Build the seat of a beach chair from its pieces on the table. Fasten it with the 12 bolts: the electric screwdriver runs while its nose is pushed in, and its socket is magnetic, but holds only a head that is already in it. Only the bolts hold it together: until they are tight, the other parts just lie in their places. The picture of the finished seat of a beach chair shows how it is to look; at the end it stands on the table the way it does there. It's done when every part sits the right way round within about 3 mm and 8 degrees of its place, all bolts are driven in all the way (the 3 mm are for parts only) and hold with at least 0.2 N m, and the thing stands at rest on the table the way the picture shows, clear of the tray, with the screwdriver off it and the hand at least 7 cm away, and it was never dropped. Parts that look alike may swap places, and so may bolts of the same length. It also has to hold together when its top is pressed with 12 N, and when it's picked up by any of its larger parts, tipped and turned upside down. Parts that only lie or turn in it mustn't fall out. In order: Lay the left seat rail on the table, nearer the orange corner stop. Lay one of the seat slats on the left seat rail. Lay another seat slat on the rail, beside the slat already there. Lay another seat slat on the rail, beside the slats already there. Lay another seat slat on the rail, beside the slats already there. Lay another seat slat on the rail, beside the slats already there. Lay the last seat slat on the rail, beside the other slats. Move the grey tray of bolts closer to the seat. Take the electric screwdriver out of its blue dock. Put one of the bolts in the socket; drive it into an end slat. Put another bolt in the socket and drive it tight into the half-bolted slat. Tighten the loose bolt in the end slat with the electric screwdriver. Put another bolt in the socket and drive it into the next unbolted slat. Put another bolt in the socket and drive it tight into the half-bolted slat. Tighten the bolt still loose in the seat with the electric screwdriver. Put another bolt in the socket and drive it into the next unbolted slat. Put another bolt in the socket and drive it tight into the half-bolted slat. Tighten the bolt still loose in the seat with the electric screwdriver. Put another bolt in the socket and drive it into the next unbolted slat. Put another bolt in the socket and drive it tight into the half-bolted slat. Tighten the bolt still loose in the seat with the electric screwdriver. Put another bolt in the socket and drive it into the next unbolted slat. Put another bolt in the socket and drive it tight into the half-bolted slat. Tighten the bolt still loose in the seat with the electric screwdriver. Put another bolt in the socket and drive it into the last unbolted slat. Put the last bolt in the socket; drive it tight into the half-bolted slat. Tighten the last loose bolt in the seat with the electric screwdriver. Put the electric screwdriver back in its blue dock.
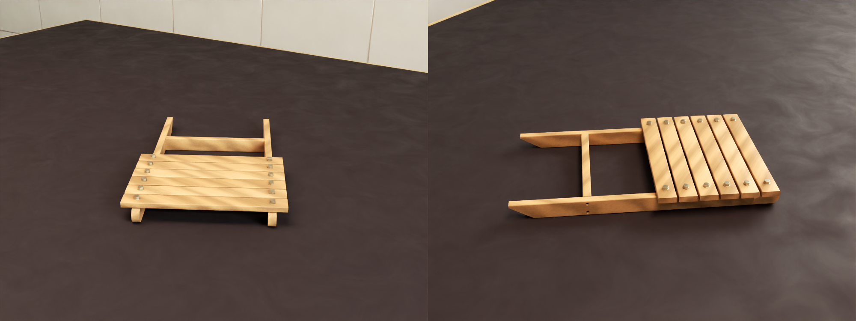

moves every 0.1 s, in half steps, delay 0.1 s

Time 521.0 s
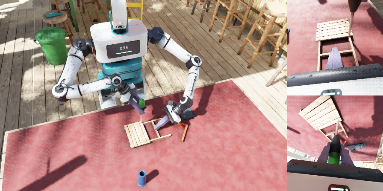C546 R504755469560577480530500595035e390710461 L521787458432569476468501595000e585721545

hold
R501510497
R499512498
hold
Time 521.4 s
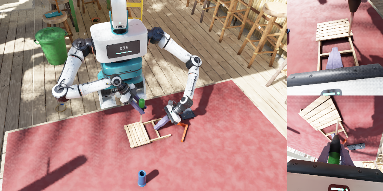C546 R504755469561577481530500595035e390710461 L521787458432569476468501595000e585721545

hold
hold
R501512497
hold
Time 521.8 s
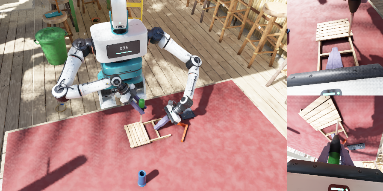C546 R504755469561577481530500595035e390710461 L521787458432569476468501595000e585721545

hold
R499512498
hold
hold
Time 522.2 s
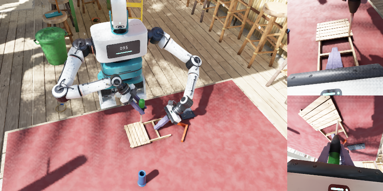C546 R504755469561577481530500595035e390710461 L521787458432569476468501595000e585721545

hold
hold
hold
hold
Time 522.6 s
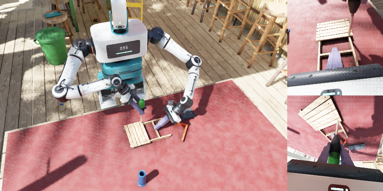C546 R504755469561577481530500595035e390711462 L521787458432569476468501595000e585721545

hold
hold
hold
hold
